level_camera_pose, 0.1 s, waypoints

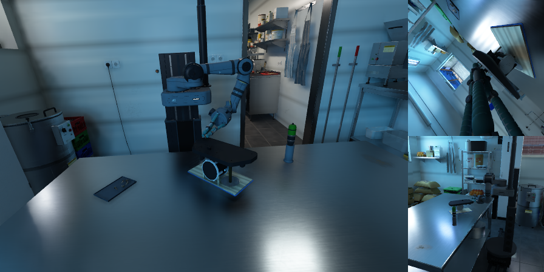R -8 354 911, -53 24 -81, 13 97 20, 12. Base. Camera 512, -2 37 93, 100 5 0
R498589478447524419513597520012 B500500500

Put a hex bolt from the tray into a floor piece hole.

R498590478446524419514597520007 B500499500
